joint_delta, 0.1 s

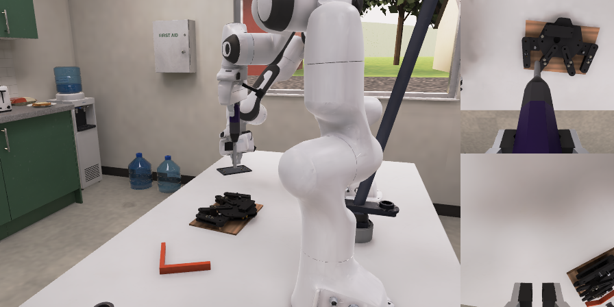R joints -66 28 59 142 -7 34 -60, 506 -344 95, -13 36 -92, -83 47 30, 8. L joints 32 4 19 110 -2 65 52, 425 -87 356, 2 0 -100, 0 100 0, 34. Camera 18 1080 545, 33 -91 -26, -94 -34 -1

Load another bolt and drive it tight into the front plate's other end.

R477494498498431501384501 L498517498476493506498490
